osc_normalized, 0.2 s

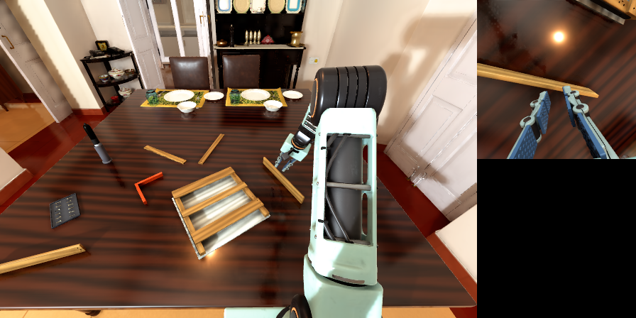R 644 -73 94, 31 17 -94, 42 86 29, 26. Base. Camera 4 135 690, 75 -1 -66, -1 -100 0

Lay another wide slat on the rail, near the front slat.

[0.025, 0.018, 0.001, 0.088, 0.120, -0.356, 0.62, 0.000, 0.000, 0.000]
